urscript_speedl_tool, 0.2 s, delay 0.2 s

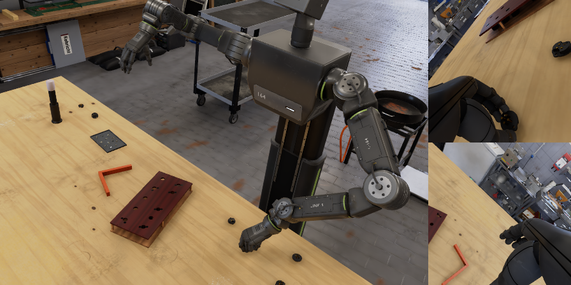R -214 583 1266, 0 100 0, -69 0 -73, 81, tips 13 -10 103, 18 89 104, 3 89 105, -11 90 102, -24 88 86. L 194 1009 861, -2 100 -1, 99 2 16, 20, tips 12 -17 105, 20 -52 106, 6 -48 105, -9 -36 47, -19 -35 43. Base. Camera 1787, 4 57 82, 100 -8 0

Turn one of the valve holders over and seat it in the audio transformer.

speedl(in_tool([0.000, 0.000, 0.000, 0.00, 0.00, 0.00]), a=5) # right
rq_move(0) # right
set_thumb([0.000, 0.000, 0.000]) # right
set_index([0.000, 0.000, 0.000]) # right
set_middle([0.000, 0.000, 0.000]) # right
set_ring([0.000, 0.000, 0.000]) # right
set_little([0.000, 0.000, 0.000]) # right
speedl(in_tool([-0.002, -0.002, -0.024, 0.00, 0.00, 0.00]), a=5) # left
rq_move(240) # left
set_thumb([0.000, 0.000, 0.000]) # left
set_index([0.001, -0.005, 0.004]) # left
set_middle([0.000, 0.000, 0.000]) # left
set_ring([0.000, 0.002, 0.008]) # left
set_little([0.000, 0.000, 0.000]) # left
set_base([0.000, 0.000, 0.00])
